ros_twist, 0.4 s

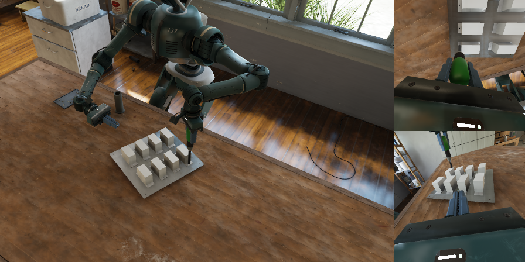R 513 79 91, -17 98 -15, 99 17 -1, 2. L 405 433 176, 0 0 -100, -42 -91 0, 35. Base. Camera 1138 1023 1091, -58 -44 -68, -65 76 5

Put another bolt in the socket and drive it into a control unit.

right_twist: {linear: {x: 0.000, y: 0.000, z: 0.000}, angular: {x: 0.00, y: 0.00, z: 0.00}}
right_gripper: {position: 0.000}
left_twist: {linear: {x: 0.000, y: 0.000, z: 0.042}, angular: {x: 0.00, y: 0.00, z: 0.00}}
left_gripper: {position: 0.000}
cmd_vel: {linear: {x: 0.000, y: 0.000}, angular: {z: 0.000}}
